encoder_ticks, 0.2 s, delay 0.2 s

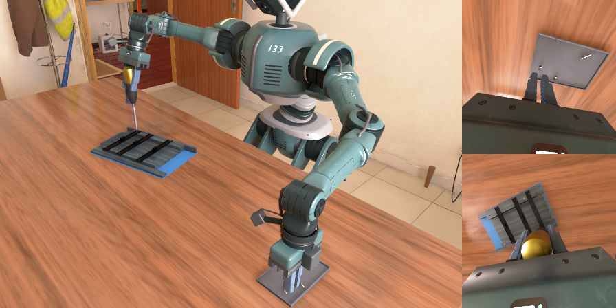R joints 108 77 -92 121 -90 86 -141, 424 -322 203, 33 4 -94, 10 -99 0, 37. L joints 77 49 -73 43 -101 88 -95, 556 512 41, 0 0 -100, -100 -4 0, 9. Torso joints 294. Base. Camera 1020 808 647, -60 -63 -50, -73 69 2
3282,2922,999,3430,1019,3024,444,37,2919,2609,1212,2535,902,3047,963,9,294,0,0,2048

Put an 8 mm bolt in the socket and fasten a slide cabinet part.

3284,2921,1000,3430,1020,3026,444,0,2914,2609,1212,2535,903,3040,963,10,294,0,0,2048
